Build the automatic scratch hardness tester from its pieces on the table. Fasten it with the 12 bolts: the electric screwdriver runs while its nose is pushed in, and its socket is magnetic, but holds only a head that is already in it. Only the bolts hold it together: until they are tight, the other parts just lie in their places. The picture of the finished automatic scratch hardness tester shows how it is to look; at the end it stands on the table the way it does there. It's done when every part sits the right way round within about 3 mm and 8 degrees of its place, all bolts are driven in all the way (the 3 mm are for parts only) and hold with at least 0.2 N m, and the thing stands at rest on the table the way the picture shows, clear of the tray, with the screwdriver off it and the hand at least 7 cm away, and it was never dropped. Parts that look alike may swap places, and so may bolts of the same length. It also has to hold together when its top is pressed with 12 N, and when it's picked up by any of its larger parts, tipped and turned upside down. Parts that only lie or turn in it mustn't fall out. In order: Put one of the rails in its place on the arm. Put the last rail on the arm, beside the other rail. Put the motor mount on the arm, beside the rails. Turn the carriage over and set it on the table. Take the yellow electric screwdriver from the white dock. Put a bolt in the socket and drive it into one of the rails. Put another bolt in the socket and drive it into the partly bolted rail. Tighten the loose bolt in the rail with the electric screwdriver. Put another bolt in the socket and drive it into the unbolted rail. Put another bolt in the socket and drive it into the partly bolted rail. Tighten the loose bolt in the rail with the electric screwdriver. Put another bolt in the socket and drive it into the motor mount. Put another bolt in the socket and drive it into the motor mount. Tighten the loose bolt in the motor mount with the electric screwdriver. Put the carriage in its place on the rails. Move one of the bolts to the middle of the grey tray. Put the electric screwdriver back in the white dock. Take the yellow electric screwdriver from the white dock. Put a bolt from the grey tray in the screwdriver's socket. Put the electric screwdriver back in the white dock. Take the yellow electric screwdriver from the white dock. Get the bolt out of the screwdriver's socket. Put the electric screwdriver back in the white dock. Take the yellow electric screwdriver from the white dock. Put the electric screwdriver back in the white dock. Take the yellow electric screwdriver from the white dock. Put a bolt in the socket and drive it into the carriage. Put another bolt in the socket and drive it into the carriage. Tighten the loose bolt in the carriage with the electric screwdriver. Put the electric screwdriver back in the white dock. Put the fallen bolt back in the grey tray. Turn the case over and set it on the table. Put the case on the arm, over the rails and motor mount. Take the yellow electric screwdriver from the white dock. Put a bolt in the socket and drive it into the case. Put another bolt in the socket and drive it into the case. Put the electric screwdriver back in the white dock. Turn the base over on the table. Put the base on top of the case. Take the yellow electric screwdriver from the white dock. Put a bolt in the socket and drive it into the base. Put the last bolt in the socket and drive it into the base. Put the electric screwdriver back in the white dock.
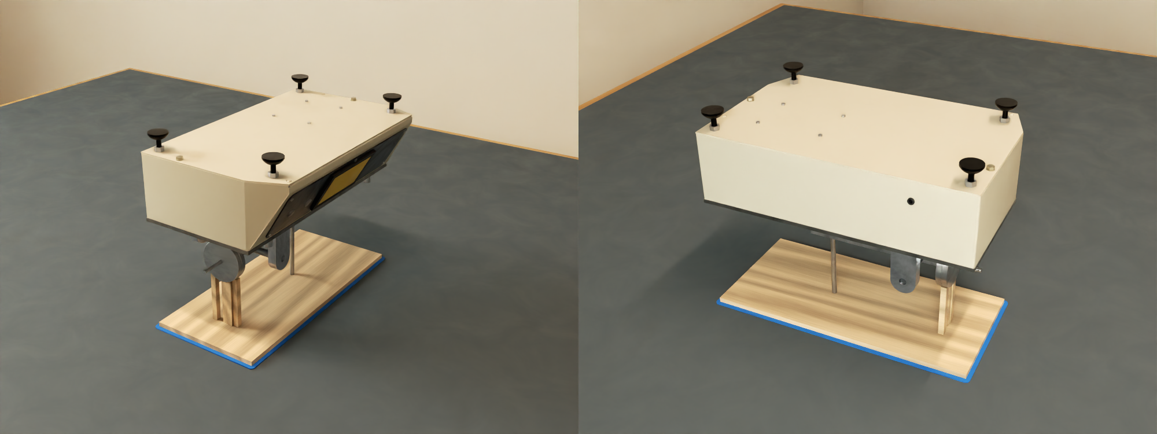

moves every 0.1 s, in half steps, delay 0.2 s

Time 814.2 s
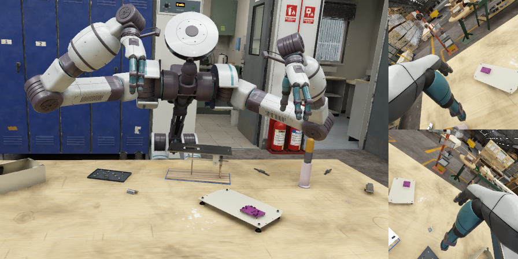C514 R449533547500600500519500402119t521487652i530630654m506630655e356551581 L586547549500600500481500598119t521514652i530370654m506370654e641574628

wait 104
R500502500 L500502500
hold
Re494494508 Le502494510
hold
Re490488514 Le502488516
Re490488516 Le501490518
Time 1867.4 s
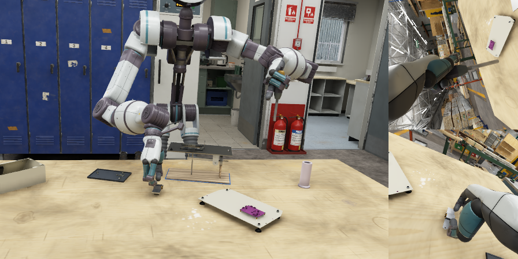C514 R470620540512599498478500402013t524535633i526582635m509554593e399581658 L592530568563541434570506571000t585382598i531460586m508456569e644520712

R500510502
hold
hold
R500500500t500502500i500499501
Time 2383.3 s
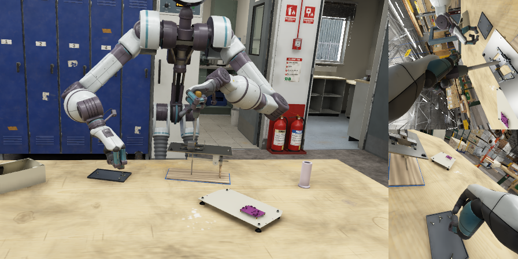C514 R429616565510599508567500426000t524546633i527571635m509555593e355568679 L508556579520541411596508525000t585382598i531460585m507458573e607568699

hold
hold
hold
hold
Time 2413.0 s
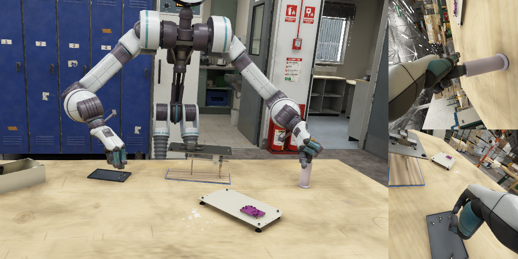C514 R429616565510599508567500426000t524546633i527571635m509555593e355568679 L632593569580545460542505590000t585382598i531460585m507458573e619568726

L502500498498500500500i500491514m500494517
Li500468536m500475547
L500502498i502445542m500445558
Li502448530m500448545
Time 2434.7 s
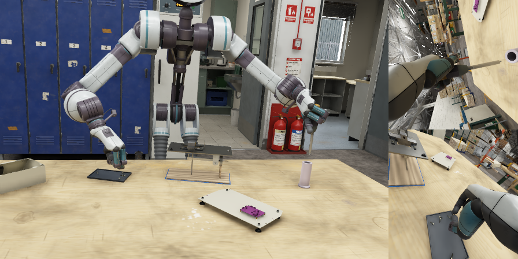C514 R429616565510599508567500426000t524546633i527571635m509555593e355568679 L632558571582540459543506590000t584382598i531447600m508452578e629555724

hold
hold
hold
hold
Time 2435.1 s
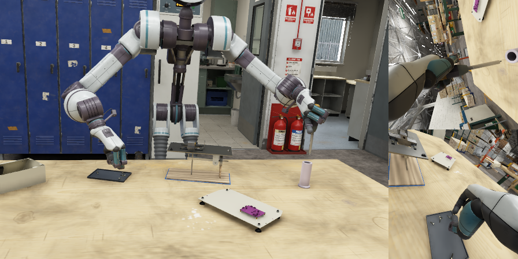C514 R429616565510599508567500426000t524546633i527571635m509555593e355568679 L632558571582540459543506590000t584382598i531447600m508452578e629555724

hold
hold
hold
hold
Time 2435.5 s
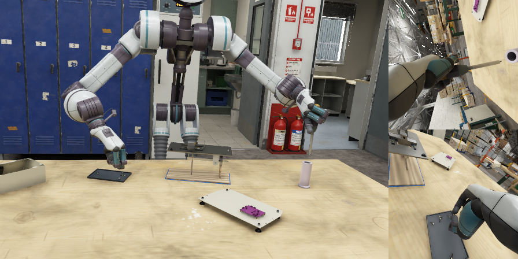C514 R429616565510599508567500426000t524546633i527571635m509555593e355568679 L632558571582540459543506590000t584382598i531447600m508452578e629555724

hold
hold
hold
hold
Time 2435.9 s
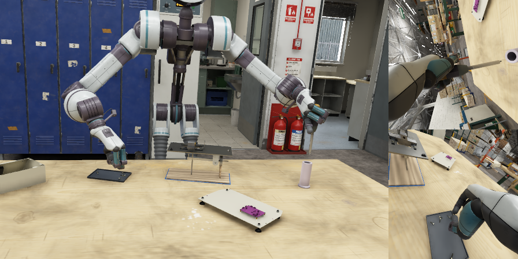C514 R429616565510599508567500426000t524546633i527571635m509555593e355568679 L632558571582540459543506590000t584382598i531447600m508452578e629555724

hold
hold
hold
hold
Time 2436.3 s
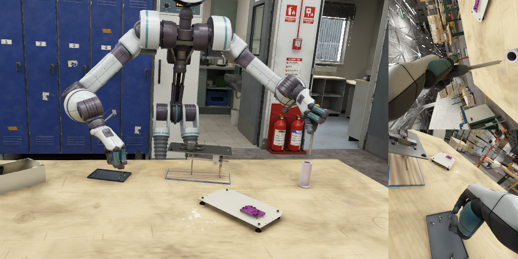C514 R429616565510599508567500426000t524546633i527571635m509555593e355568679 L632558571582540459543506590000t584382598i531447600m508452578e629555724

hold
hold
hold
hold
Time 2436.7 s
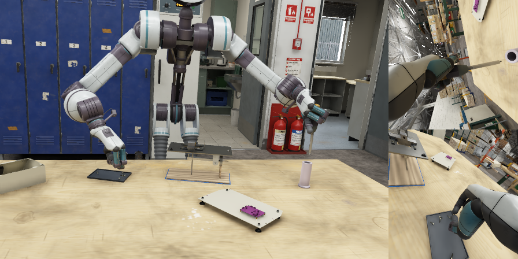C514 R429616565510599508567500426000t524546633i527571635m509555593e355568679 L632558571582540459543506590000t584382598i531447600m508452578e629555724

hold
hold
hold
hold
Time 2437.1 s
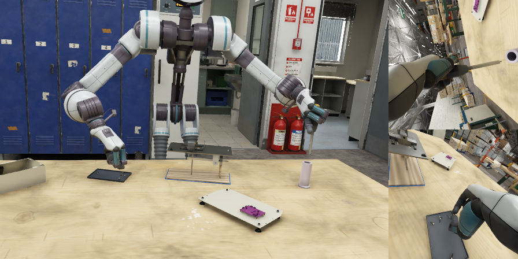C514 R429616565510599508567500426000t524546633i527571635m509555593e355568679 L632558571582540459543506590000t584382598i531447600m508452578e629555724

hold
hold
hold
hold
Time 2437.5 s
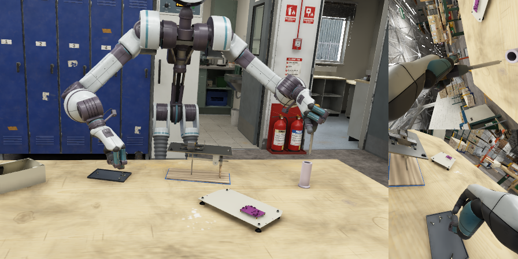C514 R429616565510599508567500426000t524546633i527571635m509555593e355568679 L632558571582540459543506590000t584382598i531447600m508452578e629555724

hold
hold
hold
hold
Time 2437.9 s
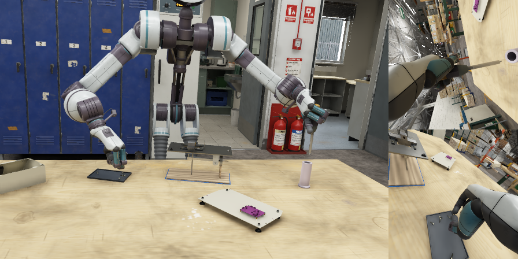C514 R429616565510599508567500426000t524546633i527571635m509555593e355568679 L632558571582540459543506590000t584382598i531447600m508452578e629555724

hold
hold
hold
hold
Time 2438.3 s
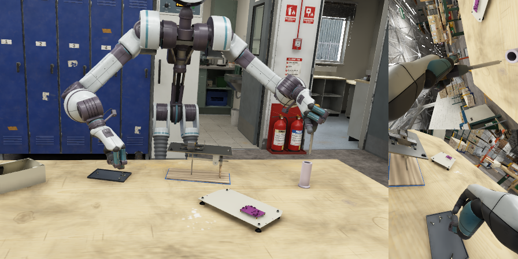C514 R429616565510599508567500426000t524546633i527571635m509555593e355568679 L632558571582540459543506590000t584382598i531447600m508452578e629555724

hold
hold
hold
hold
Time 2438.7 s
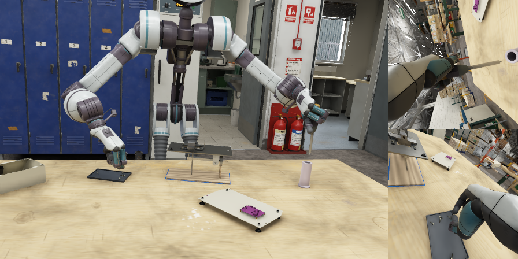C514 R429616565510599508567500426000t524546633i527571635m509555593e355568679 L632558571582540459543506590000t584382598i531447600m508452578e629555724

hold
hold
hold
hold
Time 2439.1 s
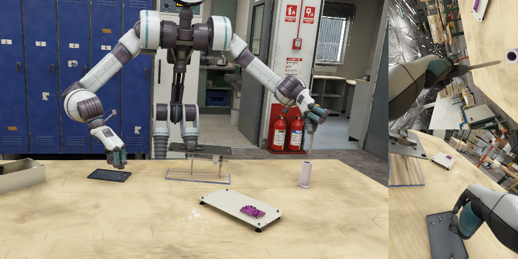C514 R429616565510599508567500426000t524546633i527571635m509555593e355568679 L632558571582540459543506590000t584382598i531447600m508452578e629555724

hold
hold
hold
hold
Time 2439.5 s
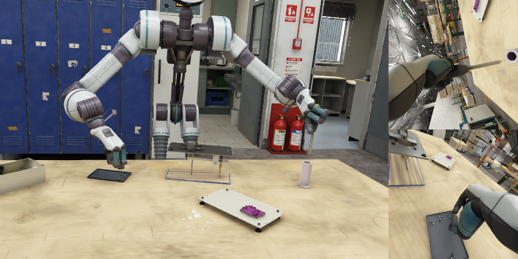C514 R429616565510599508567500426000t524546633i527571635m509555593e355568679 L632558571582540459543506590000t584382598i531447600m508452578e629555724

hold
hold
hold
hold
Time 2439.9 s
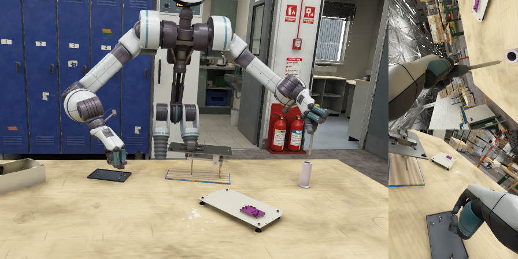C514 R429616565510599508567500426000t524546633i527571635m509555593e355568679 L632558571582540459543506590000t584382598i531447600m508452578e629555724

hold
hold
hold
hold
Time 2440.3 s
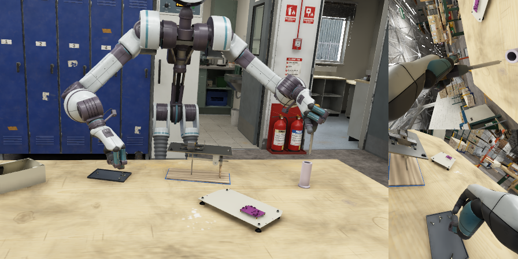C514 R429616565510599508567500426000t524546633i527571635m509555593e355568679 L632558571582540459543506590000t584382598i531447600m508452578e629555724

Rt500499500i500501500
R500498500t500495500i499505500 L488496498
R500494500 L474494497500502502500
R500490500 L447488492500506502500
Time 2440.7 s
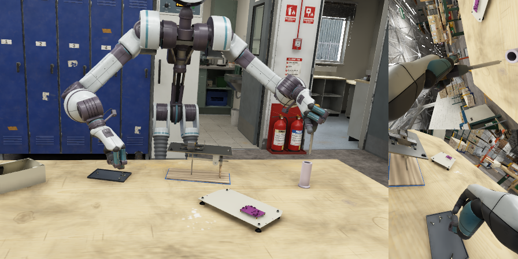C514 R429616565510599508567500426000t524546633i527571635m509555593e355568679 L632558571582540459543506590000t584382598i531447600m508452578e629555724

R500488500i500501500 L421480487500508500500
R502484498505502497500 L403474483500508500500
R507482497507504493500 L398476482500508502500
R511480494510504492500 L398474480500508502500
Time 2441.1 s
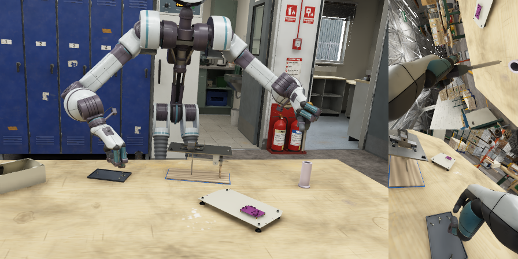C514 R429614565510599508567500426004t524541633i526576635m509555593e355567679 L622556569580540455546506588000t584382598i531447600m508452578e627557720

R516480493512506488500 L398476480502508502500
R520476490515508485500 L398474482500510502500e469512447
R524478490520510481500 L395476484500510502500m500498495
R526480491522510480500 L397476484500510502500
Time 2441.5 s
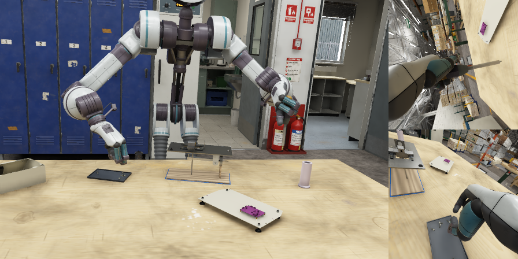C514 R432610564516598515565501424004t524541633i527576635m509555593e356567676 L600551564577540451551506586000t584382598i531447600m508452578e620562710

R529480487520510479500 L398474480500510502500
R529484489521510478500 L399478483502510502500
R529482489521512476500 L397476484502508502500i501501494
R528482491521512476500 L399476483500508502500
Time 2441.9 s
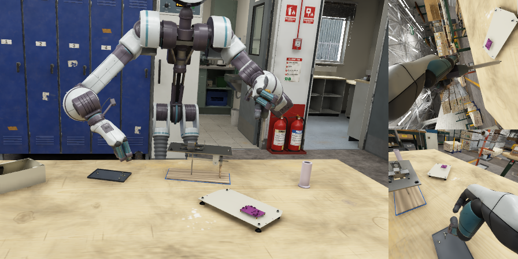C514 R438606563531591527560504420004t524541633i527576635m509555593e362569671 L578546560573540445557507582000t584382598i531447599m508452578e612565699

R530482492521512478500 L400474481500510502500
R530484494519510477500 L402474481500510502500
R532482494519510475500 L399474483500510502500e448496443
R532484494519512473500 L399476485502510502500
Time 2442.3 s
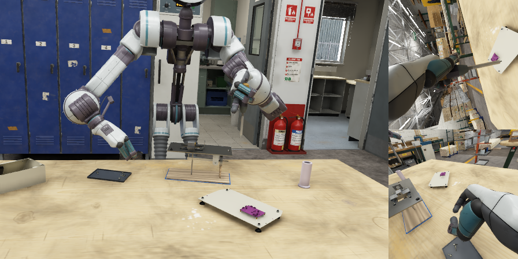C514 R445601561548579537553507416004t524541633i527576635m509555593e368571668 L557541556569540440562507578000t584382598i532448599m508453577e601567687

R530484492517512475500 L400476489502510502500
R528486491517512475500 L398474488500510502500
R528484491517512473500 L397472484500510502500
R530486494517512473500 L398472482500510502500
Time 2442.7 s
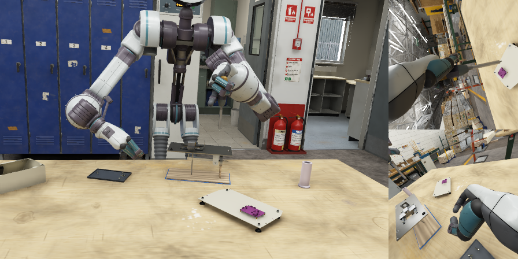C514 R452597560565563543548509413004t524541633i527576635m509555593e374575667 L535536553565541436568508573000t584382598i532448599m508453577e589566675

R532484494516512472500 L399476483500510502500
R532486494514512472500 L399476483500510502500
R532486494514512472500 L397476484502510502500e436480453
R530486494514510472500 L399476485502510502500
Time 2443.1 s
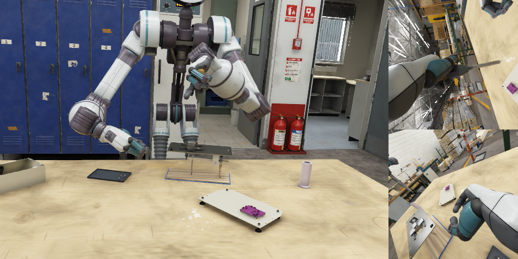C514 R459593558579543543543512410004t524541633i527576635m509555593e380579668 L513531549560541431572508568000t584382598i532448599m508453577e575565665

R532486494514510472500 L401474483500510502500
R530488494513510474500 L400474481500510502500
R529488496511510476500 L398474480500510502500
R523488496508510479500 L399472483500510502500
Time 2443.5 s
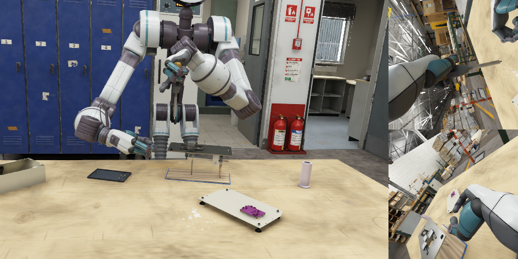C514 R466589556589522540538512408004t524541633i527576635m509555593e389584670 L492526545555541428577509564000t584382598i532448599m508453577e561561656

R519492498507508483500 L405476486502510502500
R513494498504504489500 L427480490502508502500e454474475
R510496500503502493500 L452488493500506502500e484470479
R508498500503502496500 L478494496
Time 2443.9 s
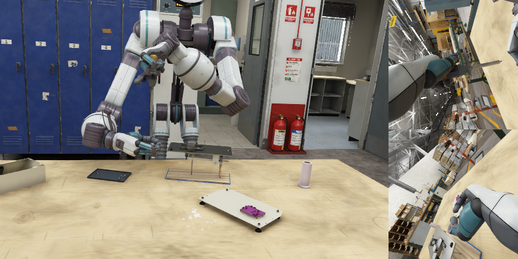C514 R472586555593505535534513407004t524541633i527576635m509555593e395588673 L470521541551541424580509559000t584382598i532448599m508453577e546556648

R504498501500502498500
L500500500
hold
hold
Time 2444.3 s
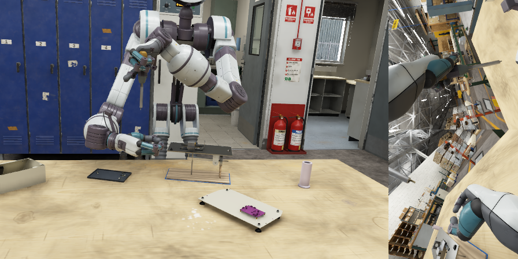C514 R473585555594501534533514407004t524541633i527576635m509555593e397589674 L464519539549541423582510557000t584382598i532448599m508453577e543552645

L500498500502500500500
hold
hold
hold
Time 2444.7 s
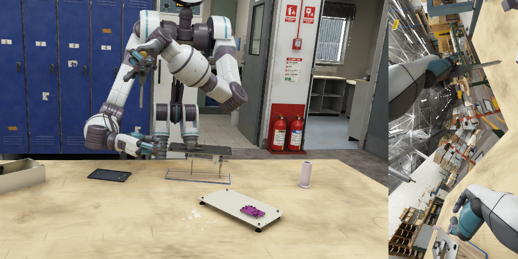C514 R473585555594501534533513407004t524541633i527576635m509555593e397589674 L464519539548541423582510557000t584382598i532448599m508453577e543552645

hold
R502500498
R507498497
R511496496
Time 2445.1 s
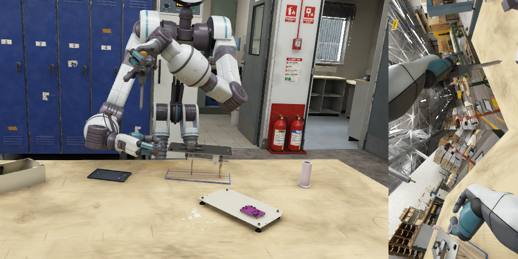C514 R473585555594501534533513407004t524541633i527576635m509555593e397589674 L464519539549541423582509557000t584382598i532448599m508453577e543552645

R520496494
R526494491
R532494490
R533494488
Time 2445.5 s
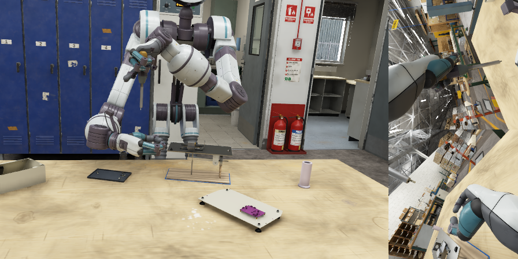C514 R475585554594501534533513407004t524541633i527576635m509555593e399589673 L464519539549541423582509557000t584382598i532448599m508453577e543552645

R535494488
R535496488
R534496490
R531496490
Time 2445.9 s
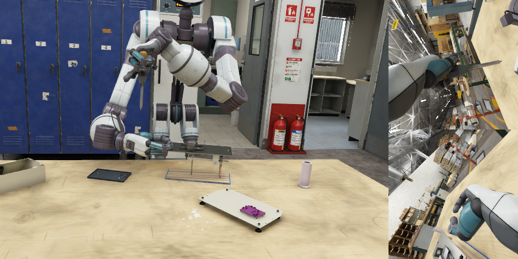C514 R482583551594501534533513407004t524541633i527576635m509555593e403589670 L464519539549541423582509557000t584382598i532448599m508453577e543552645

R522496492
R513498494
R506500499
R502500500
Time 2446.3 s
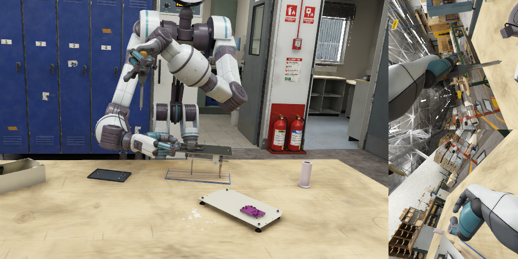C514 R489583549594501534533513407004t524541633i527576635m509555593e407588667 L464519539549541423582509557000t584382598i532448599m508453577e543552645

hold
hold
hold
hold
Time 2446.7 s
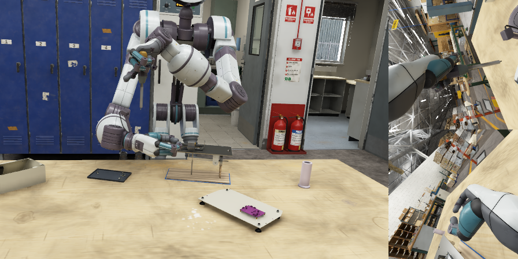C514 R489583549594501534533513407004t524541633i527576635m509555593e407588667 L464519539549541423582509557000t584382598i532448599m508453577e543552645

hold
hold
hold
hold
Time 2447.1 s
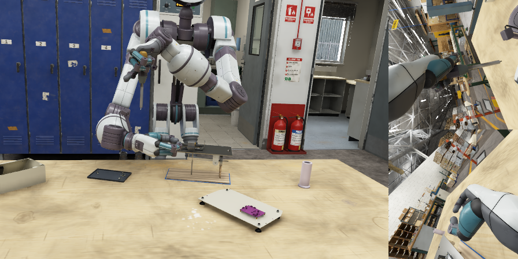C514 R489583549594501534533513407004t524541633i527576635m509555593e407588667 L464519539549541423582509557000t584382598i532448599m508453577e543552645

hold
hold
hold
hold
